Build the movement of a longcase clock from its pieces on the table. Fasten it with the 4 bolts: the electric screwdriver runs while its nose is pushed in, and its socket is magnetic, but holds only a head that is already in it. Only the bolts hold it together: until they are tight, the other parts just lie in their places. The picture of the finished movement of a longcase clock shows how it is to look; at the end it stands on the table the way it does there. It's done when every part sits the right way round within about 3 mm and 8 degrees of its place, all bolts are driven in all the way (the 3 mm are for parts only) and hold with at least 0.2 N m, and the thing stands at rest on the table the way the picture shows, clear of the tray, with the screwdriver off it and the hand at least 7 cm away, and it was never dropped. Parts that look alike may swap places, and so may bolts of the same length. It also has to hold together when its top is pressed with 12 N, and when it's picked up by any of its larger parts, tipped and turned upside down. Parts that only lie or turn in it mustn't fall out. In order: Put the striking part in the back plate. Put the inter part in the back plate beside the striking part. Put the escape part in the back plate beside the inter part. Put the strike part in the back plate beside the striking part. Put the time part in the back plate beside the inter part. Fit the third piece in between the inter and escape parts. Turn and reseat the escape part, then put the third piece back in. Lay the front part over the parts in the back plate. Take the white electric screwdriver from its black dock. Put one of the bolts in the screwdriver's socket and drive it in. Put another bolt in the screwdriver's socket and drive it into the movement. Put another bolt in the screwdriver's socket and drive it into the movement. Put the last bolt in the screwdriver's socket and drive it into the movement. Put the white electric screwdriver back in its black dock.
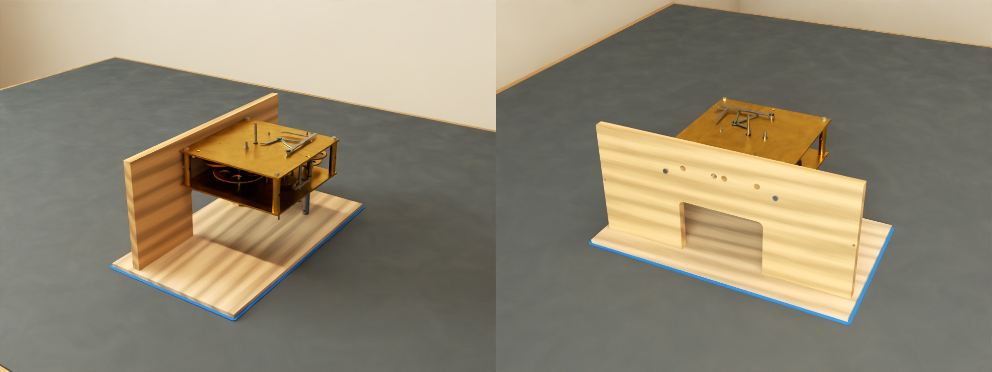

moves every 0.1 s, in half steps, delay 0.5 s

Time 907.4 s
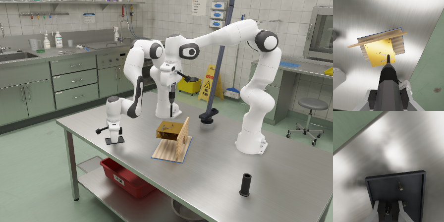C523 R423712628496600502477497597009e470576688 L511617606501600501453501412033e629548620

hold
R500502500500500500503
R500502500500500500503
R500500500500500500503
R500500500500500500496
hold
R500500500
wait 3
R502500499
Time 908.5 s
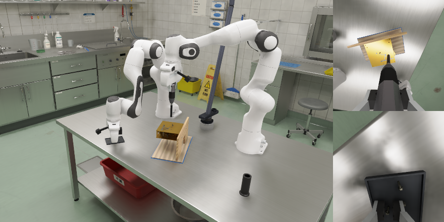C523 R423712628496600502477497597012e470576688 L511617606501600501453501412033e629548620

R503502501
hold
R503502501
hold
R505500502500500500495
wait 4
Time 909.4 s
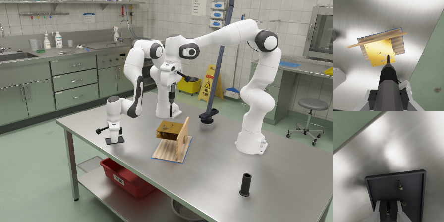C523 R423712628496600502477497597005e470576688 L511617606501600501453501412033e629548620

hold
hold
hold
hold
hold
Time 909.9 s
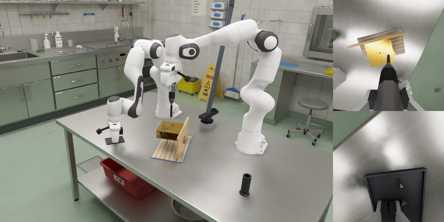C523 R424712628496600502477497597002e470576689 L511617606501600501453501412033e629548620

hold
Re511502491
R500498500
R500488500
R498478501
R499472498
R501476502
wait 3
